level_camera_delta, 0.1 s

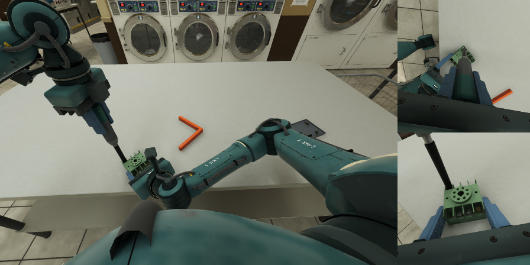R -189 429 259, -66 45 60, 68 0 74, 65. L -239 257 278, 0 100 0, 9 0 100, 28. Base. Head -17 46. Camera 450, 0 72 70, 100 0 0

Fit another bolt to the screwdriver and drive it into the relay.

R500504500499500499490 L499507500499500500472 B500500500
